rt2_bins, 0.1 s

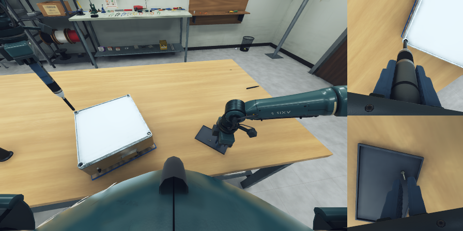R 390 -198 28, 0 0 -100, -99 16 0, 10. L 505 451 287, 0 0 -100, -76 -65 0, 29. Base. Head 0 48. Camera 108 0 527, 67 0 -74, 0 -100 0

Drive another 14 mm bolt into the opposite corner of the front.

0 128 128 125 128 128 128 232 128 128 127 128 128 128 219 128 128 128 128 128
